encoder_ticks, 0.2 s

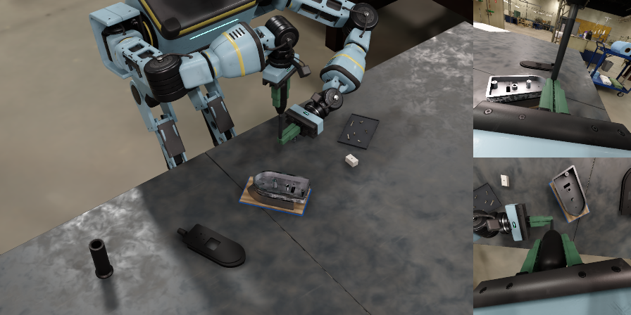R joints 130 11 -84 89 103 -98 60, 470 9 1046, 0 0 -100, 34 -94 0, 34. L joints 92 46 -97 107 16 19 -134, 467 18 888, 17 -98 -9, -99 -17 1, 1. Torso joints 397. Base. Camera 1573 -868 2164, -61 40 -69, 58 81 -4
3532,2170,1088,3066,3215,933,2733,34,3097,2577,940,3267,2234,2264,520,1,397,0,0,2048

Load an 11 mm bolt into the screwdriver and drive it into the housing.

3530,2171,1087,3069,3212,935,2734,0,3094,2578,946,3268,2236,2267,518,0,397,0,0,2048
